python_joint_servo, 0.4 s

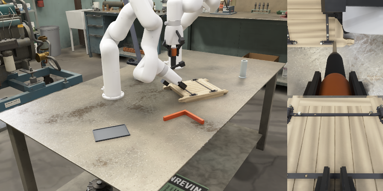R joints 51 32 -38 162 -48 -69 9, 374 -96 58, 38 65 -66, 86 -51 0, 14. L joints 152 -44 -76 120 -43 78 -118, 287 -49 226, 0 0 -100, -51 -86 0, 37. Camera 1088 -1303 596, -58 71 -39, 78 62 -3
right.servo_j([0.890, 0.562, -0.671, 2.832, -0.837, -1.196, 0.157])
right.gripper.move(0.014)
left.servo_j([2.653, -0.763, -1.318, 2.090, -0.755, 1.361, -2.060])
left.gripper.move(0.037)

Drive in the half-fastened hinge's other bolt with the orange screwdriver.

right.servo_j([0.890, 0.574, -0.665, 2.828, -0.832, -1.193, 0.158])
left.servo_j([2.606, -0.784, -1.256, 2.072, -0.746, 1.414, -2.078])
left.gripper.move(0.000)
